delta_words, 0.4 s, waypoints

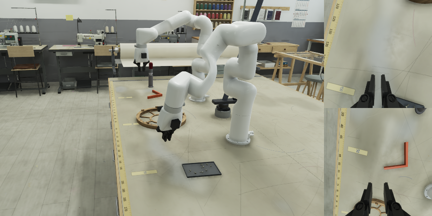R -141 414 1906, 0 100 0, 89 0 45, 24. L 34 531 1057, -12 96 25, 89 0 45, 12. Camera 645, 1 35 93, 100 -2 0

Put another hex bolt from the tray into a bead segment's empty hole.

R right 0 L right 68 down 26 near 94 tipaway 21 cw 12 tipleft 8
